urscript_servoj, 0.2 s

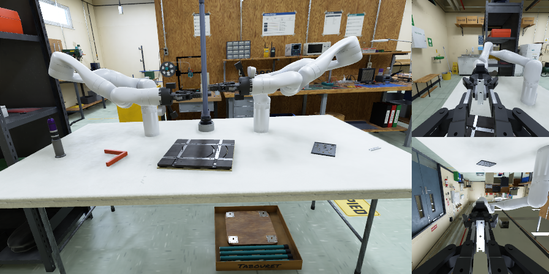R joints -42 72 -69 120 -62 31 149, 430 -23 287, 0 100 0, -100 0 0, 13. L joints -48 71 -75 120 -52 32 136, 431 53 314, 0 -100 -1, -100 0 0, 30. Camera 1373 41 430, -94 -3 -33, -2 100 -4
servoj([-0.7358, 1.2577, -1.2102, 2.0951, -1.0759, 0.5412, 2.6028]) # right
rq_move(217) # right
servoj([-0.8394, 1.2359, -1.3013, 2.0892, -0.8993, 0.5510, 2.3754]) # left
rq_move(165) # left

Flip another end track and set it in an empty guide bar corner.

servoj([-0.7382, 1.2665, -1.1950, 2.0892, -1.0607, 0.5517, 2.6034]) # right
rq_move(231) # right
servoj([-0.8527, 1.2290, -1.2933, 2.0861, -0.8868, 0.5714, 2.3644]) # left
